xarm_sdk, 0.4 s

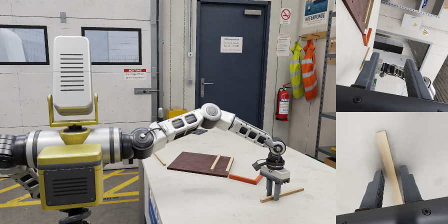R 32 -750 776, 0 0 -100, 97 26 0, 26. L 340 -281 898, 0 -100 0, 1 0 100, 40. Base. Camera -881 -129 1301, 96 -20 -17, -20 -98 0
right.set_servo_cartesian([32.0, -749.8, 775.8, 179.9, 0.0, 105.1])
right.set_gripper_position(201)
left.set_servo_cartesian([339.9, -281.4, 898.5, 90.1, 0.3, 0.0])
left.set_gripper_position(306)
base.move(0.0, 0.0, 0.0)

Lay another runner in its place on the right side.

right.set_servo_cartesian([37.0, -768.2, 775.0, 179.9, 0.1, 105.2])
left.set_servo_cartesian([339.9, -281.4, 898.4, 90.1, 0.3, 0.0])
base.move(0.2, 0.0, 0.0)
